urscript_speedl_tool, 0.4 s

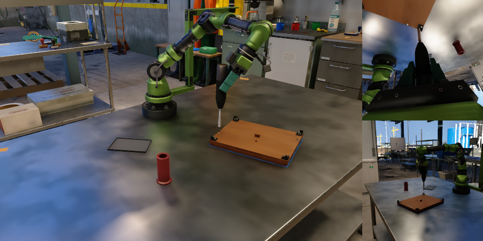R 144 301 976, -55 84 -1, 1 0 -100, 40. Camera 534, -1 40 91, 100 2 0

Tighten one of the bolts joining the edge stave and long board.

speedl(in_tool([0.061, -0.053, 0.023, 0.04, 0.01, 0.09]), a=5)
rq_move(173)
